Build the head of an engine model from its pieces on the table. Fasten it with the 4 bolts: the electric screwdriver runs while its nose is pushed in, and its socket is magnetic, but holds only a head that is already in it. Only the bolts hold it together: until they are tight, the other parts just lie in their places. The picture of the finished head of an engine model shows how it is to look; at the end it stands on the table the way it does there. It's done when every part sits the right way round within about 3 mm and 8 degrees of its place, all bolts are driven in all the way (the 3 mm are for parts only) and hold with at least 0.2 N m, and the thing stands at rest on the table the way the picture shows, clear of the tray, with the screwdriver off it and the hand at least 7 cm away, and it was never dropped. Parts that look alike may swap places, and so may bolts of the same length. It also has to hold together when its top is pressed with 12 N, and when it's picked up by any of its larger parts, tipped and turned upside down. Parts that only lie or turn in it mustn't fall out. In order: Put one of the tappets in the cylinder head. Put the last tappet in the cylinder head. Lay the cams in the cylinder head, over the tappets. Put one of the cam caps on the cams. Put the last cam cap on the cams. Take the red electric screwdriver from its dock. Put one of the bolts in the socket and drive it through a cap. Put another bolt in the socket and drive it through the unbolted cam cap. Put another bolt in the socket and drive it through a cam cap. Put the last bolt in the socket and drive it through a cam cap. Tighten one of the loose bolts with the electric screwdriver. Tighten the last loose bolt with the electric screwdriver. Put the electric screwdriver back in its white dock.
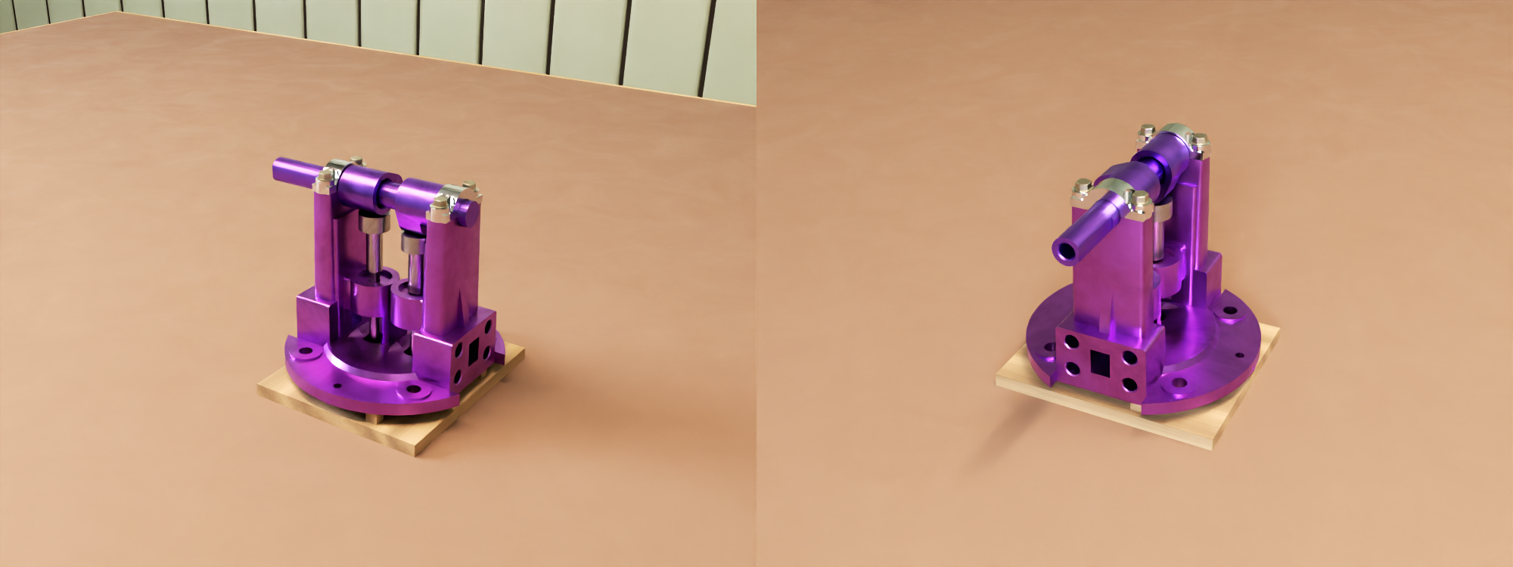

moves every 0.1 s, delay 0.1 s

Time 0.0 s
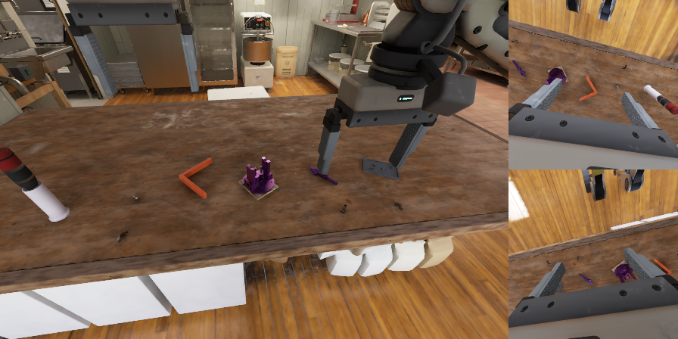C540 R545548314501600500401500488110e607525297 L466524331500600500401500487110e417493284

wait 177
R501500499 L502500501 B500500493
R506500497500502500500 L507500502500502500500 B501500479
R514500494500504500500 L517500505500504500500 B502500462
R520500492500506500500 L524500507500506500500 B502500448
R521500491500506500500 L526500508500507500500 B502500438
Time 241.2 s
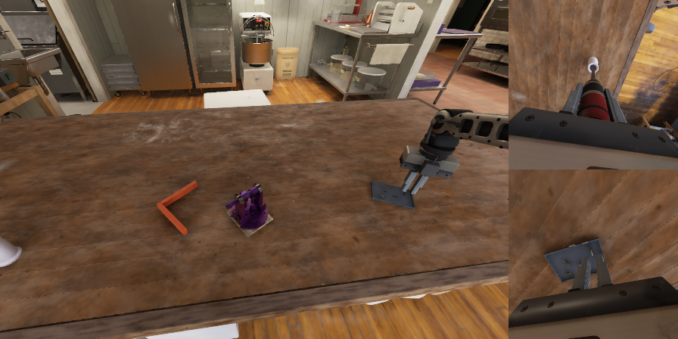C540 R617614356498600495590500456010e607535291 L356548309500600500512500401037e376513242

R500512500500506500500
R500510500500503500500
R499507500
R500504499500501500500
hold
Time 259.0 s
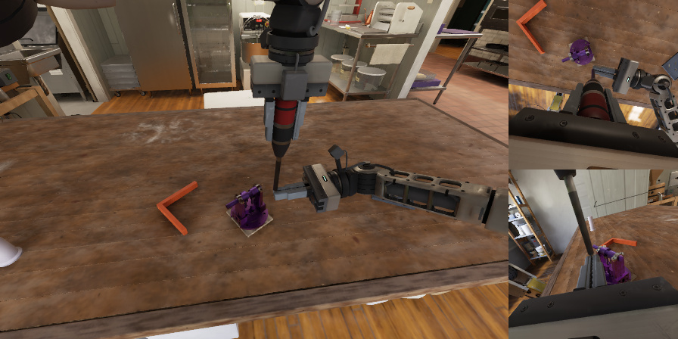C540 R512590331402513487487501599002e608557284 L513551331499600501600501507037e457495286

R500500500500500495500 L499500500500534499500
R500500500 L499500500500538499500
L500500500500539500500
R501499499 L500500500500540500500
L500500501500539500500
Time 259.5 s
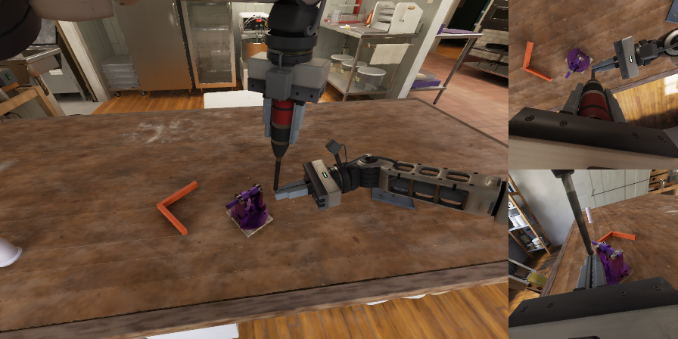C540 R513590331403521488488501599002e609554285 L513551331499600501586501449037e455497288

R500498500 L499500501500538499500e497504502
L499499501500536500500
L499498501500534500500
L500499501501529500500
R500499500 L500499501501521500500
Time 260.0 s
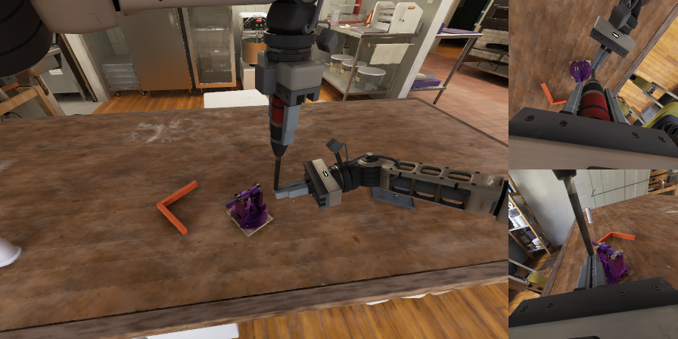C540 R513589331403521488488501599002e610554284 L513551331500600500534500406037e454500289

L500499500
R501499499 L500499500501497500500
L500500500500493500500
hold
hold
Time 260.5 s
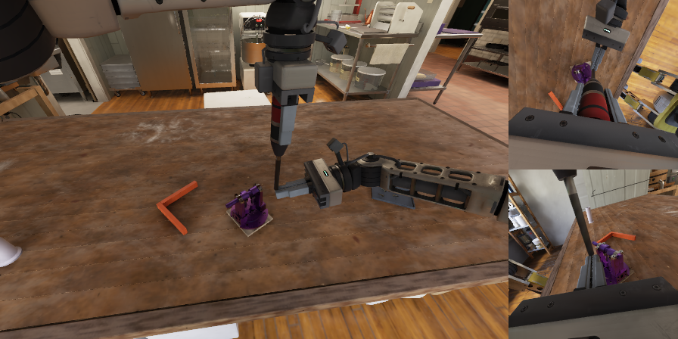C540 R513589331403521488488501599001e610554284 L513551331501600500521500402037e453501290

hold
hold
hold
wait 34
R500500500500499500515
R500500500500499500511
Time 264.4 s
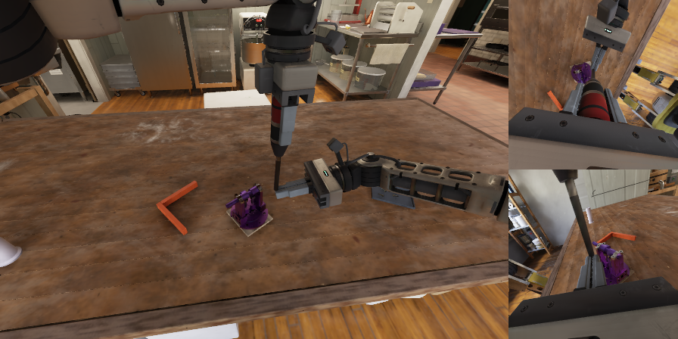C540 R513589331403521488488501599001e610554284 L513551331501600500522500402037e453501290

hold
R500500500
R501500500 L500498500
R506499501
R512498502 L500497500
R513498501 L500496499
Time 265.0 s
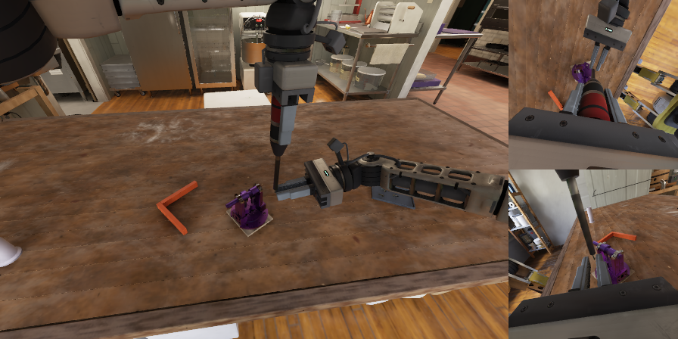C540 R514589331403521487487501599012e610554284 L513551331501600500522500402037e454501290

R510498500 L499496499500499500500
R506498501 L498497501500496500500
R504499501 L498498503500492500500
L497499504500485500500
L495501505500480500500
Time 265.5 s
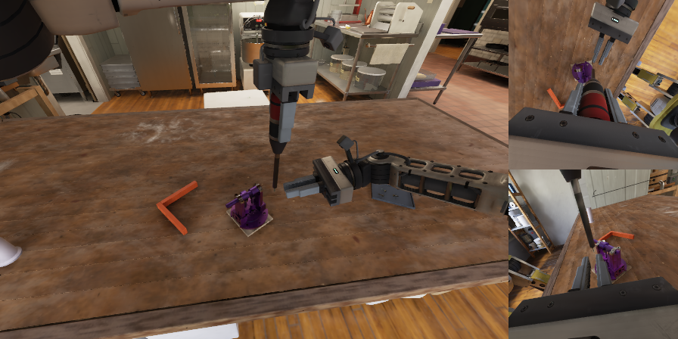C540 R519588332403521487487501599012e612553283 L513550332501600500527500404037e454500290

L494501507500477500500
L493500509500476500500
L494500509500476500500
L494500508500476500500
L494500508500476501500
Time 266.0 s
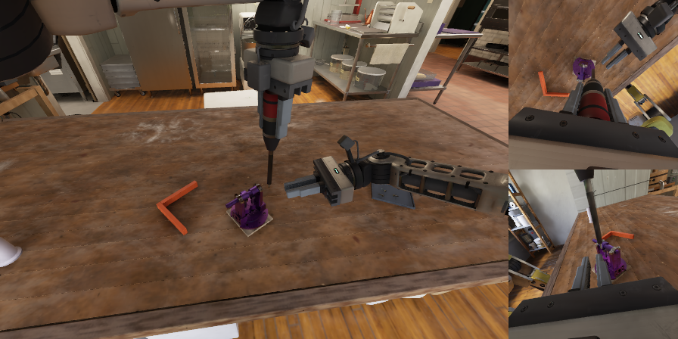C540 R519588332403521487487501599012e612553282 L509550336501600500564500423037e453500290

L494500508500476501500
L494500507501476500500
L493500507501476500500
L494499508500476500500e502497499
L494500508500476500500
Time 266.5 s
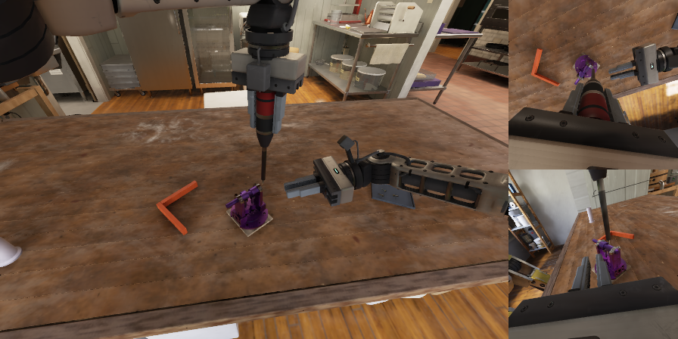C540 R519588332403521487487501599012e612553283 L506551340500600501591501459037e454500290

L494500508500476500500
L492500508500476500500
L494500506500478500500
L495501505501481500500
L497505503500488500500
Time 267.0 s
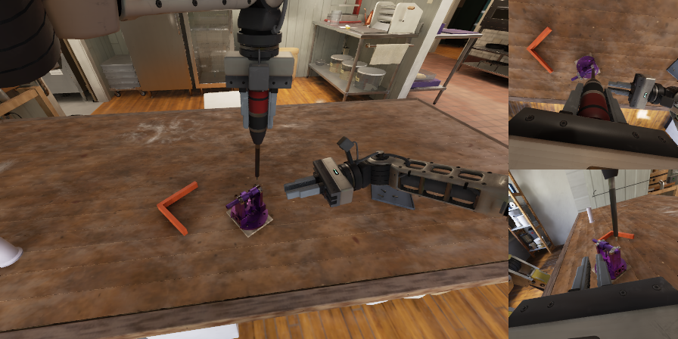C540 R519588333403521486486501599012e612553284 L502552345500600501600500502037e455501290

L498508502500495500500
L500508501
L500505500
L500502500
hold
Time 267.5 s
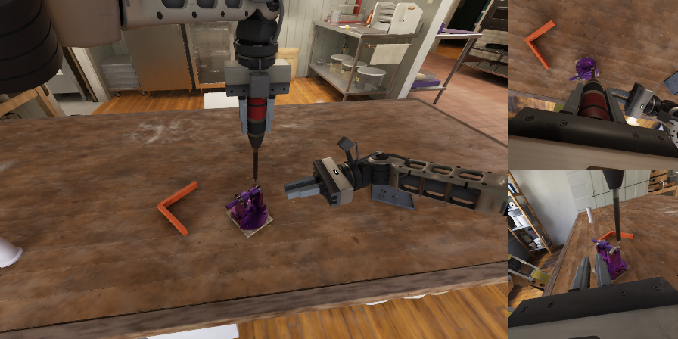C540 R519588333403521486486501599012e612553284 L502556346499600501599500513037e454502291

L500499500500499500500
hold
hold
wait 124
L500499499
L500499498
